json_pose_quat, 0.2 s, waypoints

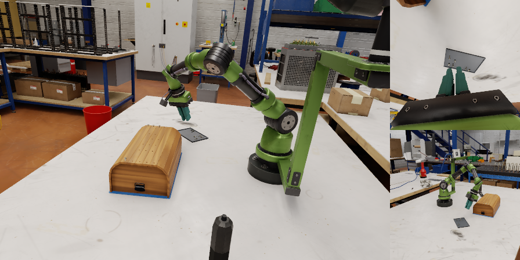R 371 -186 115, -27 -29 -92, 92 -36 -16, 10. Camera 163 890 493, 14 -92 -37, -98 -18 7
{"arm": {"position": [0.371, -0.186, 0.115], "rotation": [0.041, 0.799, 0.565, -0.200], "gripper": 0.010}}

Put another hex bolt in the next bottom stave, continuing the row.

{"arm": {"position": [0.336, -0.224, 0.057], "rotation": [0.176, 0.806, 0.471, -0.312]}}
